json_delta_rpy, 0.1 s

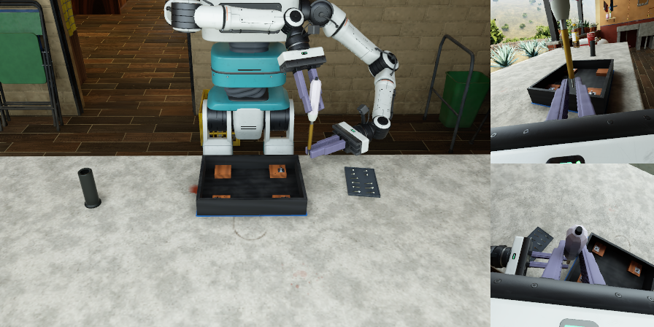R 463 178 256, 60 23 -77, 37 -93 1, 28. L 457 186 102, 41 -91 -10, -91 -41 0, 14. Base. Camera 1538 -31 781, -83 1 -56, 1 100 0

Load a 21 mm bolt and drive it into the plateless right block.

{"right": {"grip": 0.00}, "left": {"position": {"x": -0.8, "y": 2.6, "z": 0.0}}}
